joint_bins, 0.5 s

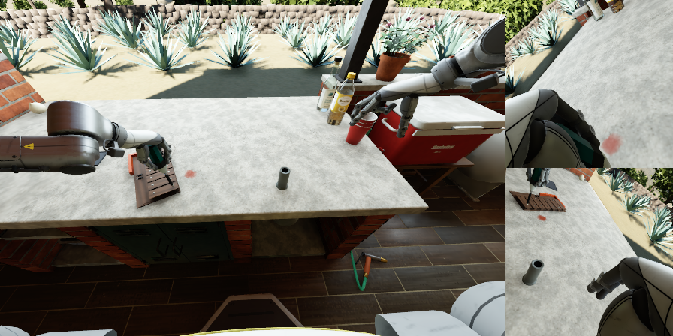R joints 121 101 -111 118 123 -52 -20, 539 -378 281, 0 0 -100, 64 77 0, 104, tips 9 -10 133, 26 112 135, 7 112 136, -11 43 71. L joints 91 92 -102 137 58 -38 48, 549 285 155, 3 4 -100, -85 53 -1, 24, tips 15 -30 134, 25 -68 135, 6 -72 136, -11 -63 132. Torso joints 607. Base. Camera 135 -4 547, 69 -3 -72, -4 -100 0

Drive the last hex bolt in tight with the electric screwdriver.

128 128 128 128 128 128 128 254 128 128 128 128 128 128 128 128 128 128 128 128 126 127 128 128 125 129 129 24 128 128 128 128 128 128 128 128 128 128 128 128 128 128 128 128
